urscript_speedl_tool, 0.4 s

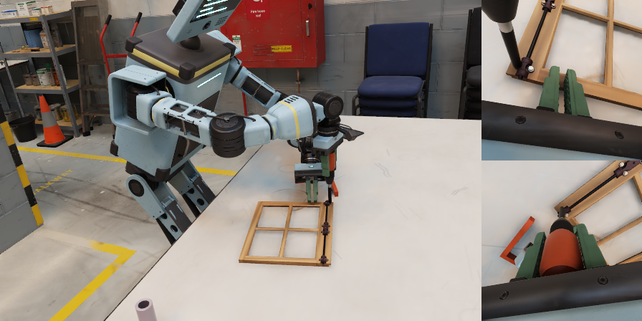R 205 618 1205, 0 100 0, -59 0 -81, 38. L 151 728 1226, -12 56 -82, -99 0 14, 8. Base. Camera 755, -5 42 91, 99 11 0

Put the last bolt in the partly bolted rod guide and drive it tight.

speedl(in_tool([0.000, 0.000, 0.000, 0.00, 0.00, 0.00]), a=5) # right
rq_move(255) # right
speedl(in_tool([-0.011, -0.002, 0.004, -0.01, -0.02, -0.02]), a=5) # left
rq_move(234) # left
set_base([0.000, 0.000, 0.000])
